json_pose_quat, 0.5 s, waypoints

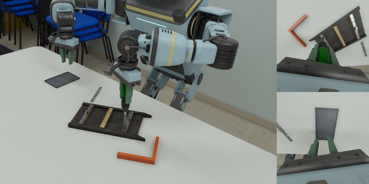R 423 -300 863, 0 0 -100, 27 -96 0, 30. L 554 188 923, -1 0 -100, -33 -94 0, 31. Base. Camera 1243 747 1461, -70 -51 -50, -62 78 8
{"right": {"position": [0.423, -0.300, 0.863], "rotation": [0.000, -0.990, -0.138, -0.001], "gripper": 0.030}, "left": {"position": [0.554, 0.188, 0.923], "rotation": [0.001, -0.986, 0.167, 0.004], "gripper": 0.031}, "base": [0.000, 0.000, 0.000]}

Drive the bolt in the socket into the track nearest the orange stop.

{"left": {"position": [0.555, 0.188, 0.923], "rotation": [0.005, -0.986, 0.166, -0.004], "gripper": 0.000}}
